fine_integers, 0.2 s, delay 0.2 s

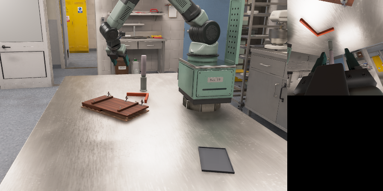R 410 -162 213, -29 -57 -77, 89 -46 0, 62. Camera 513 1210 443, -16 -94 -29, -99 16 0
40984,-16246,21283,22787,13811,-8124,6158

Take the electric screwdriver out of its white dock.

39426,-17645,22684,25438,10464,-8911,6158
